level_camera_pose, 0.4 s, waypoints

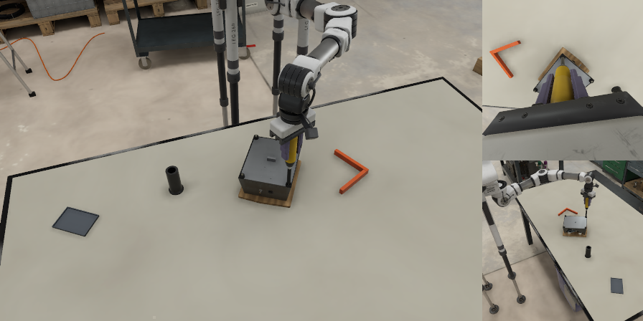R 105 725 735, 1 100 1, -80 1 -60, 30. Base. Camera 954, -3 72 70, 100 4 0
R526681434501600501420501440030 B500500500

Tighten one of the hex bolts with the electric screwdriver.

R526681434501600501421501439020
